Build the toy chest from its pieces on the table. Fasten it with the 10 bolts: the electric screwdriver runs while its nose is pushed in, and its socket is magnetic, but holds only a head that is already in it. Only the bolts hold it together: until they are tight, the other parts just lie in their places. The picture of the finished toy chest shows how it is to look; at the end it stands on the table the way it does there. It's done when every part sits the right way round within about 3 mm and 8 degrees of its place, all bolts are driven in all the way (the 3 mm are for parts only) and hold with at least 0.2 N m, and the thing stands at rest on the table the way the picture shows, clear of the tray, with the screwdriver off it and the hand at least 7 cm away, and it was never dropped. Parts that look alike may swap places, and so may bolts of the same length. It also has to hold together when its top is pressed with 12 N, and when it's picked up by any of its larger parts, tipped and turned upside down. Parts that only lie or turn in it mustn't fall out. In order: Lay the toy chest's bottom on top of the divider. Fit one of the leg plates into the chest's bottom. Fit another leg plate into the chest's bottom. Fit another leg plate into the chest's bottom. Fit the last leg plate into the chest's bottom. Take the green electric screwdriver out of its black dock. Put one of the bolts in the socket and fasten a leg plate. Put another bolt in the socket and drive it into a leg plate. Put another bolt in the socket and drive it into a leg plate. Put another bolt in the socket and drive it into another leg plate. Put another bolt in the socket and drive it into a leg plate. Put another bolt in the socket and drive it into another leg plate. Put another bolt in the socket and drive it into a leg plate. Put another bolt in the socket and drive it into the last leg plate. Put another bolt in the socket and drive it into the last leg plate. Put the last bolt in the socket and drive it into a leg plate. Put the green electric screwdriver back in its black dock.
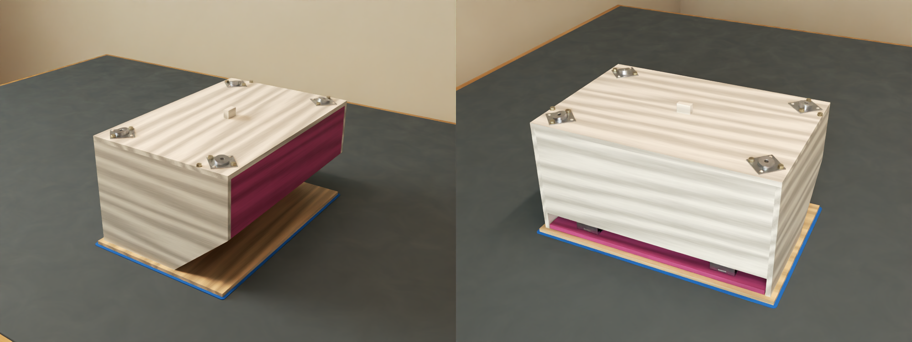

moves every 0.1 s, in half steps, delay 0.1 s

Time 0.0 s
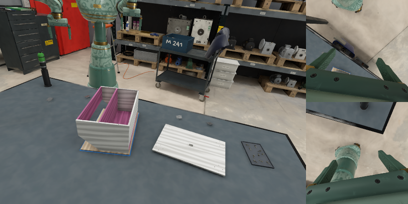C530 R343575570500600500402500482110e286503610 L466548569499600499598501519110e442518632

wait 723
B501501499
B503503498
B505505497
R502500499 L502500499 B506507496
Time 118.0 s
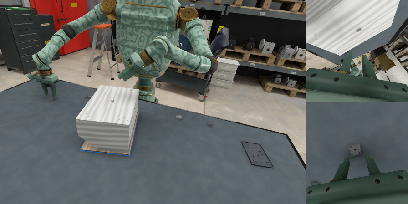C530 R358639481499600500402499520042e369557547 L474579433425566498457449426027e579565461

L519488521521484527500
L519488519523486526500
R500500500 L520488519523486528500
L520490519523486528500
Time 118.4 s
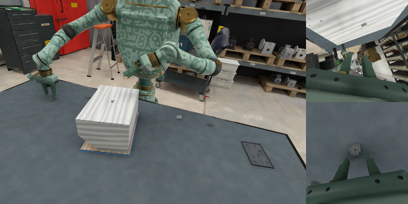C530 R358640481499600500402499520042e369557547 L477576437414551497476455414027e588569470

L520490519523488528500
L520490519523490528500
L521492521525490528500
L521492521525492528500e520520552
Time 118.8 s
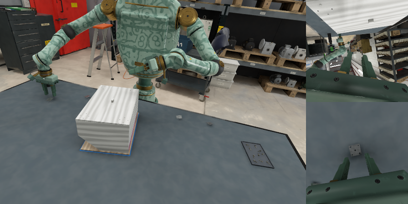C530 R358640481499600500402499520042e369558547 L482574441405532496493467406027e595572480

L521492521526494530500
L521492521526494530500
L521492521525496528500
L517492522525498526500
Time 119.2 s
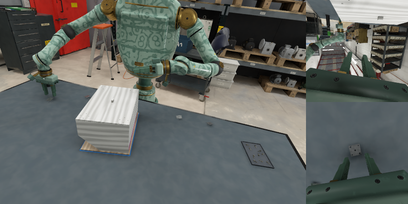C530 R358640481499600500402499520042e369558547 L487572446401511496503488401027e598577492

R500500500 L510496518522498523500
L504496513515500516500
hold
hold
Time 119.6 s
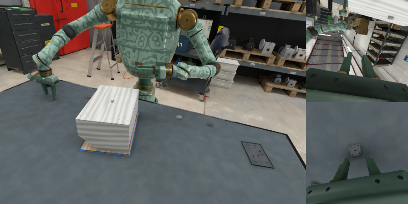C530 R358640481499600500402499520042e369558547 L489571448400499496504500400027e597580498

hold
hold
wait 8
R500504500
R500512500
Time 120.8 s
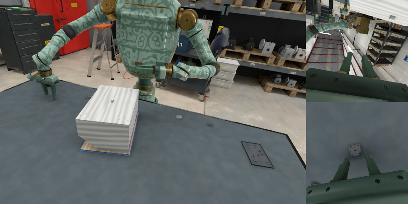C530 R358641481499600500402499520042e369558547 L489571448400499496504500400027e597580498

R502518501
R502522501500500500494
R501522502
R502516501
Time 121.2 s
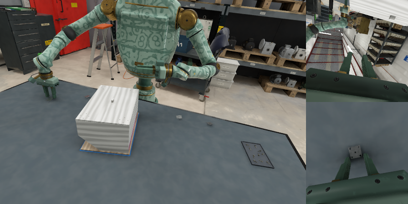C530 R358645481500600500402499520036e370560546 L489571448400499496504500400027e597580498

R500508500
R500502500
R500500500
R500500500500500500496
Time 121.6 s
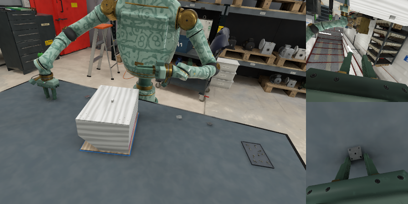C530 R358646481500600500402500520034e371561545 L489571448400499496504500400027e597580498

hold
hold
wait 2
R500500500500500500494
hold
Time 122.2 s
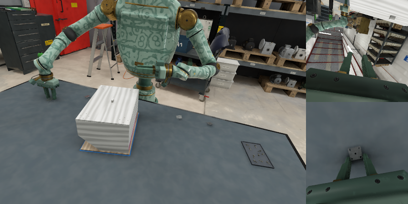C530 R358646481500600500402500520031e371561545 L489571448400499496504500400027e597580498

hold
hold
R501500502500500500494
hold
hold
hold
R500500500
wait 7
R500494500
R500484500
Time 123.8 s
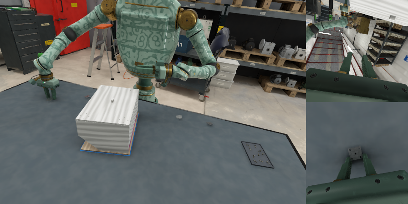C530 R358646481500600500402500520031e371561545 L489571448400499496504500400027e597580498

R502468499499502498500
R504452501501508491500
R512434498504514484500
R524416495504520478500
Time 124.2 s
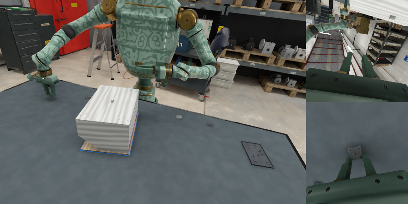C530 R359636481505600501403505525031e368556547 L489571448400499496504500400027e597580498

R537404491504524474500
R550404487506526471500
R564408483510528470500
R573414480510526470500
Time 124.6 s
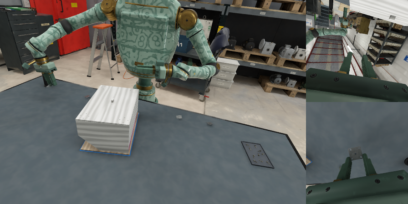C530 R370616478524597502412521543031e364549547 L489571448400499496504500400027e597580498

R581420479512526469500 L500500500
R585426478512526471500
R589432475514524471500
R592438474514524471500
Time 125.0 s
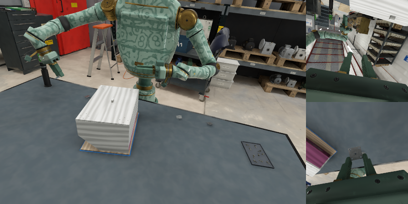C530 R387601473544590503428533561031e364545543 L489571448400499496504500400027e597580498

R597442475516524470500
R599444474516522470500
R602446471518522471500
R601450469518522471500
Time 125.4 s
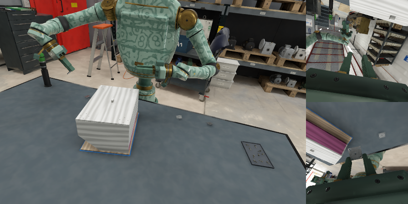C530 R408589468561579505446538576031e365546536 L489571448400499496504500400027e597580498

R602456471520520471500
R602458471521518473500
R604460470521518473500
R604462470521518473500
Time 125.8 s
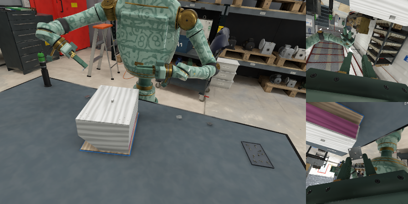C530 R430580461576564506465534587031e369548527 L489571448400499496504500400027e597580498

R604464470523516472500e533530457
R604468472523516472500
R604470472525514473500
R606470472525514473500
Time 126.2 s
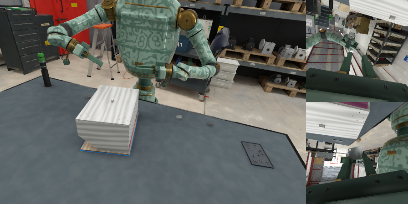C530 R452573455588547507481522596031e376554518 L489571448400499496504500400027e597580498

R604472472525512473500
R604476472525512473500
R599480476525510473500
R591484483522508477500
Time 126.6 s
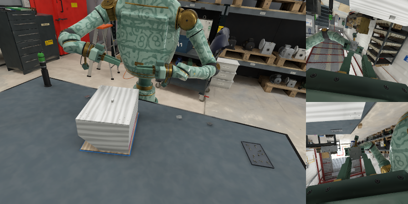C530 R474567449596528508490506599031e387560508 L489572448400499496504500400027e597580498

R570490491516506483500
R547494496
R525498499
hold
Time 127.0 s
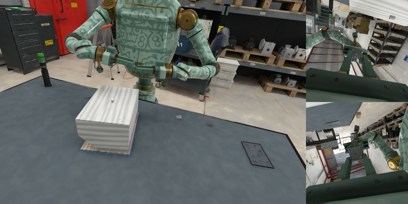C530 R485566448598520507493500600031e393563505 L489571448400499496504500400027e597580498

R502500501
hold
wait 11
L492498500
L484498501
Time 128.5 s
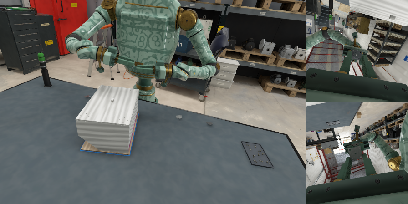C530 R485566448598520507493500600031e393563505 L488571448400499496504500400027e597580498

L479498500
L481498500
L485498500
L488498502
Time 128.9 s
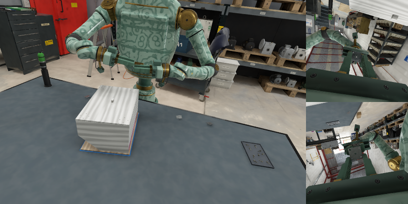C530 R485566448598520507493500600031e393563505 L484571448400499496504500400027e594581496

hold
L498500501
L500500500498500501486
hold
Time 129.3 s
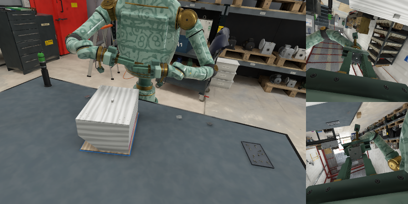C530 R485566448598520507493500600031e393563505 L483571448400499496504499400016e593582495

hold
hold
L500498500500500500496
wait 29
R501500502500500500515
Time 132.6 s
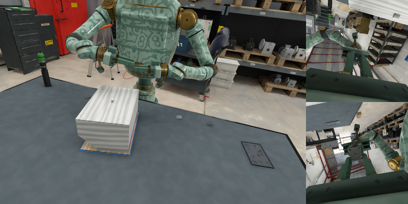C530 R485566448598520507493500600031e393563505 L483571448400499496504499400016e593582495

R501500502500500500511
hold
L501500502
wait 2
R498498501
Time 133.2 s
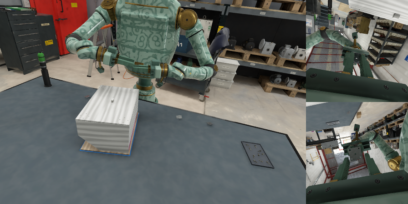C530 R485566448598520507493500600042e393563505 L483571448400499496504499400016e593582495

R489496499 L509500501
R480496498 L517500501501500498500
R468494499495498504500 L512506505507500488500
R459496502488496508500 L502514508512500478500
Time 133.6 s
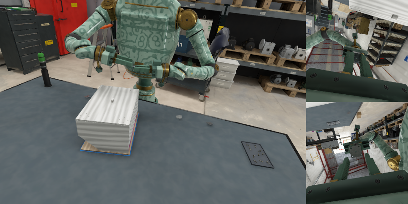C530 R481565448598521507493501600042e391562506 L485572448400503496504501400016e596579495

R450502509478494511500 L497520509515500468500
R449508518471492513500 L495520510517498466500
R451512523467490516500 L495520510516496464500
R453516525466488519500 L496522507516496464500
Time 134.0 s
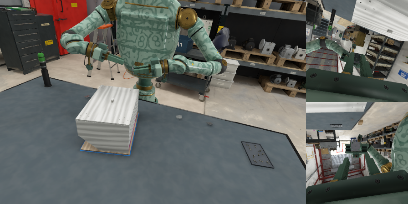C530 R471567451595532506487519597042e385559510 L484576450404527496507511401016e601570484

R454520527466486519500 L498522507518494463500
R452522529468486518500 L496522507518494463500
R453524531470486518500 L496522507516492464500
R455524531468484518500 L498522507514490464500
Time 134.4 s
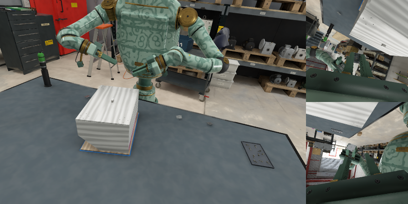C530 R459572458588547506472542586042e379557517 L483582452416554496518521404016e597567475

R457526530470482518500e482500531 L500522506514490464500
R457528532472480517500 L499522504514490464500
R457528532472480517500 L499522504514490464500
R457528532472480517500 L502522506514488462500
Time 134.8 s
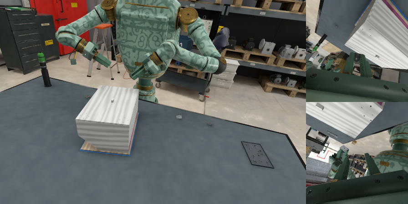C530 R451578463581558506457553573042e375557524 L483586452431572497529524407016e589565467

R459530531472478519500 L502520506512488463500
R463532530472478519500 L504520505510486464500
R463534530474476518500 L506522505510486464500
R461534531474476518500 L506520505510486464500
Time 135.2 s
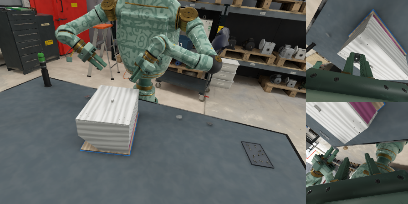C530 R443585470572569505439559552042e371556531 L483591453453588497544521413016e579561458

R461534531476476518500 L505520503510486464500
R461534531476474518500 L506520505508484464500
R463536528478474517500 L507518504506484465500
R465538528479472519500 L509518501503486463500
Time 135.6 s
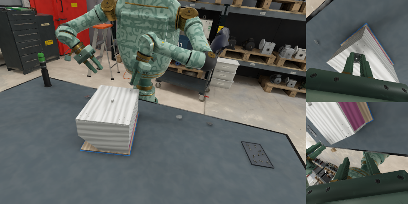C530 R434593476561579504424558529042e369555538 L484595454477597499559512420016e568555450

R465540528479472519500 L509518501504486465500e445476479
R465540528481472519500 L507518502503486470500
R467540529482472518500 L504518501501492483500
R468542526483470520500e502508527 L502516501500498494500
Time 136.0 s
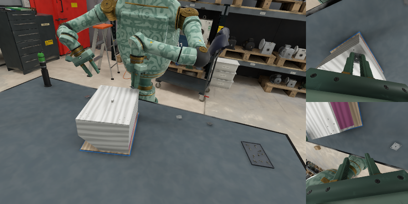C530 R426602482549587504413549503042e368555544 L485600454498600500567501426016e559551447

R472544523483470520500 L502512501
R472544523485470519500 L501508502
R472546523487468519500
R473548521487468519500
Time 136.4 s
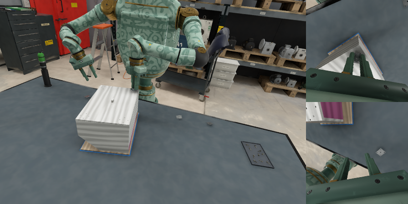C530 R420611486536593503409536477042e368557549 L486602454499600500567501425016e558552448

R477550520487468519500 L500500500
R478550517487468521500
R479550515489468520500
R479552515491468519500
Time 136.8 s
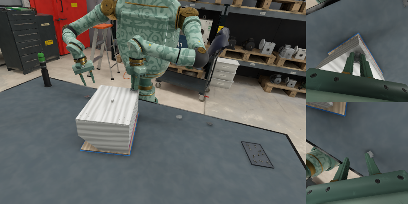C530 R414624490520598502415519451042e370559552 L485602454498600500567501425016e559553448

R483554512494466521500
R486552509494466521500 L501500502
R490548507495470518500
R494544506496474516500
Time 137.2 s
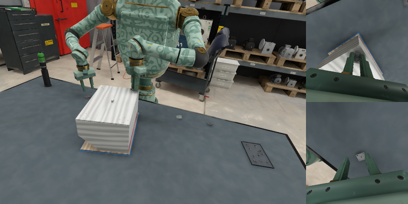C530 R411634492508600501426507433042e373564553 L486602454498600499567501425016e559553448

R495536504498476513500
R496528501497482511500
R498516501498490507500
R500506500
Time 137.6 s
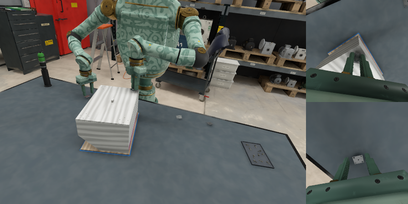C530 R410640492500600500435500424042e375567552 L486602454498600500567501425016e559553448

hold
hold
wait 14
L500500500
L500504500
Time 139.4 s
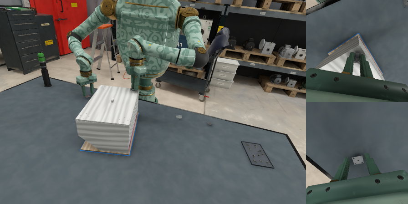C530 R410640492500600500435500424042e375567552 L485602454498600499567501425016e559553448

L501508502
L501508502
L500506500
L500504500
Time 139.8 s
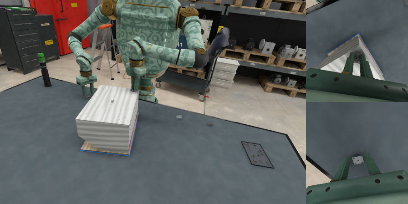C530 R410640492500600500435500424042e375567552 L485604454498600500567501425016e559554448

L500504500
hold
hold
hold
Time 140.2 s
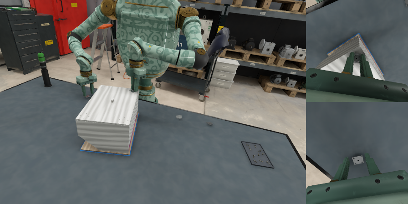C530 R410640492500600500435500424042e375567552 L485604454498600500567501425016e559554449

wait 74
R500504500
R501510502
R501518502
R500524500
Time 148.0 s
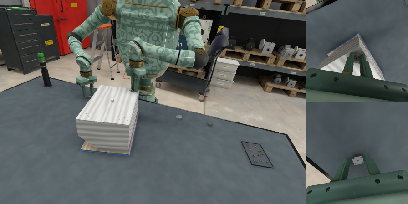C530 R410642492500600500435500424042e376568552 L485604454498600500567501425016e559554449

R502522499500500500494
R500516500
R500510500
hold
